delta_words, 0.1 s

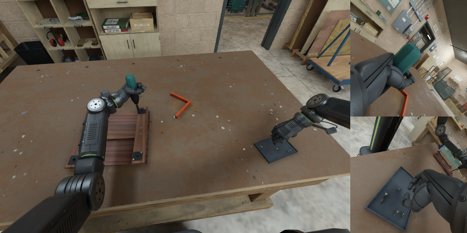R 431 574 349, 0 100 0, -94 0 -34, 4, tips 15 27 90, 15 51 91, 5 36 62, -8 34 55, -18 33 51. L -124 414 524, 99 1 12, 12 8 -99, 0, tips 12 -37 97, 18 -23 95, 6 -33 64, -8 -32 64, -19 -31 62. Base. Camera 599, 0 75 66, 100 0 0

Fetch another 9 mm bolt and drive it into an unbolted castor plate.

R away 1 tipaway 0 open 1t500501500i500499500m500500500r500500500l500500500 L down 5 tipright 1t507483493i504519481m500499495r500498492l501498488 B500500500
